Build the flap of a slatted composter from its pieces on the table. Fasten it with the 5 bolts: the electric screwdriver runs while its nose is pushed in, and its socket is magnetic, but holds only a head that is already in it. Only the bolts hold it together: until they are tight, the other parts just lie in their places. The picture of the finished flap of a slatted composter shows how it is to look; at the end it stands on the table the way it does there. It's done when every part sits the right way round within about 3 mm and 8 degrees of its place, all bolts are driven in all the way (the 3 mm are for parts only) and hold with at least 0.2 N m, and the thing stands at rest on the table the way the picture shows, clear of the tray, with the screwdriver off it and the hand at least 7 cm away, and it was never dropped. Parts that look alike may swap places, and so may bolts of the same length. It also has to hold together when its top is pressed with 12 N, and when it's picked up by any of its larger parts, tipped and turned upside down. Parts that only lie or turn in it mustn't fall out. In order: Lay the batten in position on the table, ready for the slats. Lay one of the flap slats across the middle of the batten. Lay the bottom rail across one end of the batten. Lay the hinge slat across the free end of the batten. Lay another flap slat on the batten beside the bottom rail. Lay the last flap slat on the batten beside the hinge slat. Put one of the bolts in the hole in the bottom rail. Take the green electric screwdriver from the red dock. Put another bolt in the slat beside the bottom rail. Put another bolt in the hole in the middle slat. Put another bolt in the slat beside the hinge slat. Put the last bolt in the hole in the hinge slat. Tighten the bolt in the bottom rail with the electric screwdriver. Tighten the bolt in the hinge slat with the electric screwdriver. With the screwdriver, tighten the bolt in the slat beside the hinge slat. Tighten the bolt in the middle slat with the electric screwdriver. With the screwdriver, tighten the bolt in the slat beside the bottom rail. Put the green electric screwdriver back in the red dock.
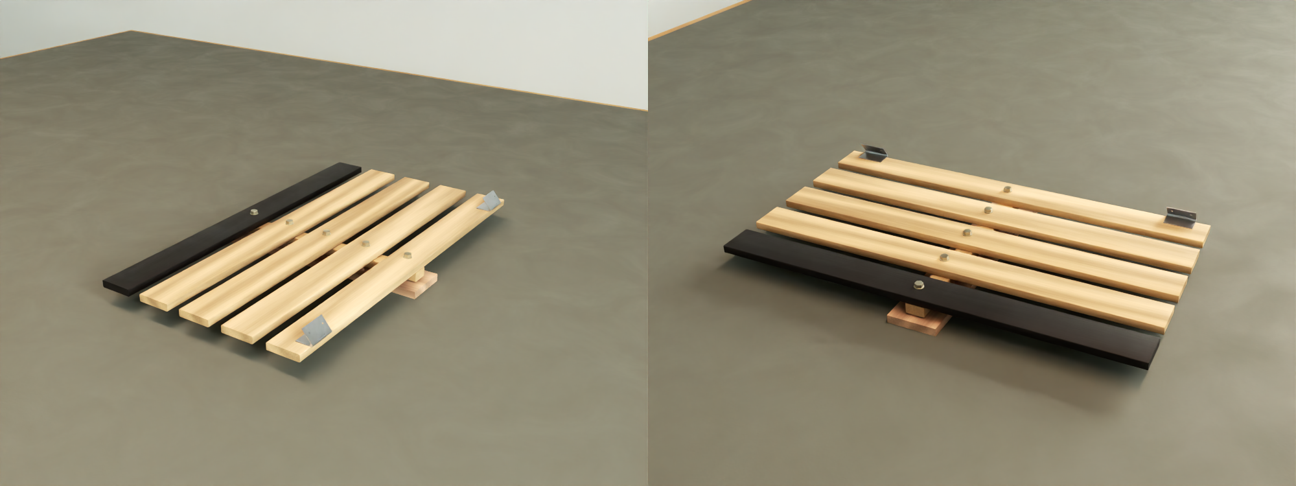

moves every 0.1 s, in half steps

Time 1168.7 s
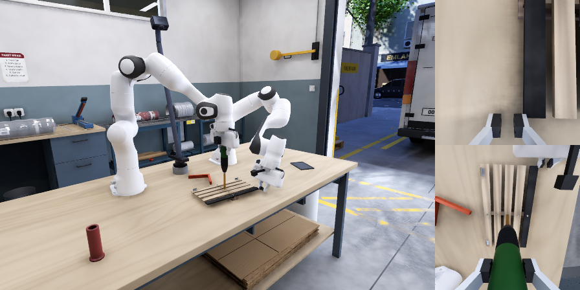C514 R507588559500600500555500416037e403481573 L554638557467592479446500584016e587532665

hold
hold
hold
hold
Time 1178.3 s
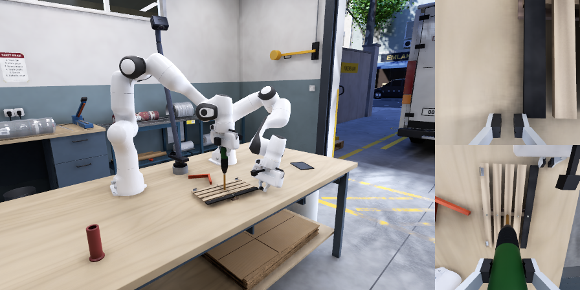C514 R507589559500600500555500416037e404481574 L554638557467592479446500584016e587532665

hold
hold
hold
hold
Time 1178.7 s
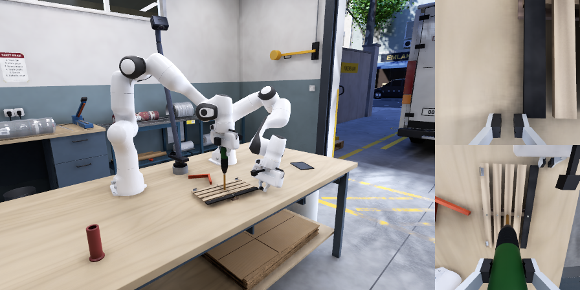C514 R507589559500600500555500416037e404481574 L554638557467592479446500584016e587532665

hold
hold
R497508501
R499500497502500501500
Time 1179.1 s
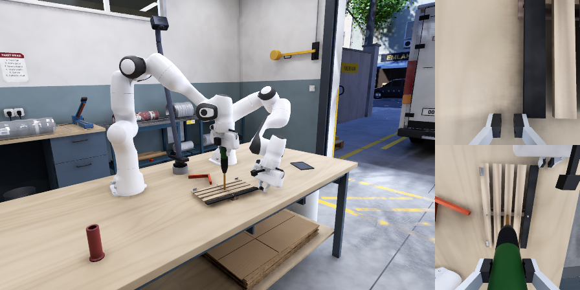C514 R507589559500600500555500416037e403481574 L554638557467592479446500584016e587532665

R509496485508500505500
R522498469517500511500
R528502454525500516500
R533504447530502516500e569532487
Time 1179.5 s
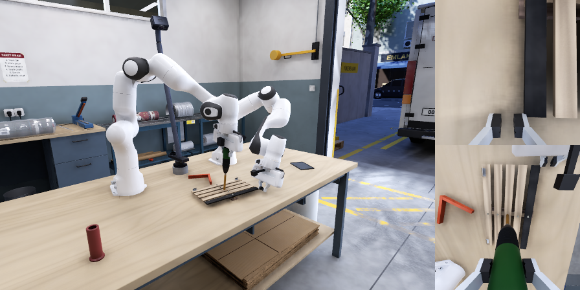C514 R510589554492599512555514417036e410484572 L554638557467592479446500584016e587532665

R536508442530502516500
R536512445529502518500
R531518451525500516500
R520516461520500510500
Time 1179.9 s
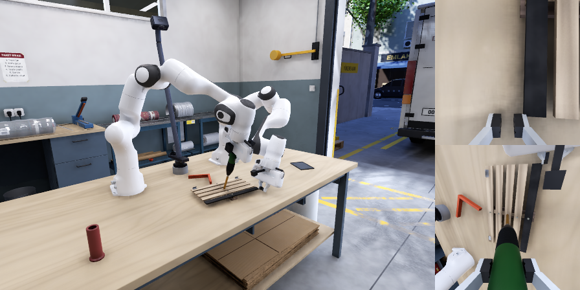C514 R517591543478591534550541424037e427494566 L554638557467592479446500584016e587532665

R510508476511502505500
R506494490
R503482499497500498500
R497472508488500493500
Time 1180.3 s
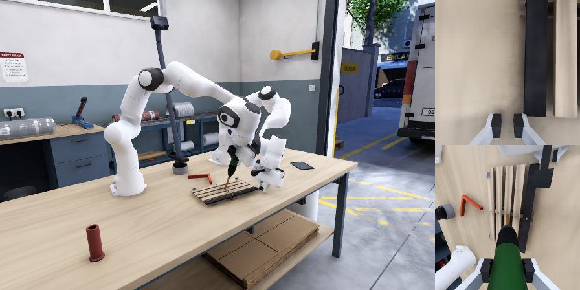C514 R518592540477590538549545425037e429497564 L554638557467592479446500584016e587532665

R491466523473500483500
R484466537458500476500
R480468547451500472500
R478474547456498475500
